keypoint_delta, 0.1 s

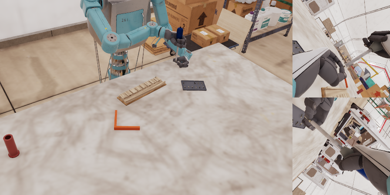R 263 776 1413, 49 5 -87, 87 2 49, 0, tips 37 64 102, 20 34 73, 5 33 72. L 231 925 1461, -81 -24 -53, -55 2 84, 0, tips 18 -39 106, 19 -52 107, 7 -44 70. Base. Camera 1060, 4 64 77, 100 -6 0

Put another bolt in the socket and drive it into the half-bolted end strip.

R500499500500501500500501500t498502499i502513482m501510484 L500498500t500500500i500502499m500500499
